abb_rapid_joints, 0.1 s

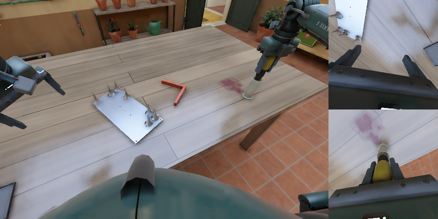R joints 89 52 -81 55 -96 96 2, 557 -471 150, 1 0 -100, 0 -100 0, 35. L joints 100 71 -86 126 -92 90 -74, 404 280 198, 25 0 -97, -74 64 -19, 110. Torso joints 312. Base. Camera 107 -10 477, 66 -8 -75, -13 -99 0
T_ROB_R: MoveAbsJ [89.0,52.5,-80.9,55.2,-95.5,95.7,2.3], vmax, fine, tool0;
T_ROB_R: g_MoveTo 34.6;
T_ROB_L: MoveAbsJ [100.4,70.6,-86.4,126.0,-91.6,90.4,-74.5], vmax, fine, tool0;
T_ROB_L: g_MoveTo 109.6;
Set_torso [311.7];
Set_base [0.0,0.0,0.0];

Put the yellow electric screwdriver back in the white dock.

T_ROB_R: MoveAbsJ [88.5,52.4,-81.0,55.4,-95.5,95.2,2.5], vmax, fine, tool0;
T_ROB_R: g_MoveTo 0.8;
Set_base [0.0,0.1,0.0];
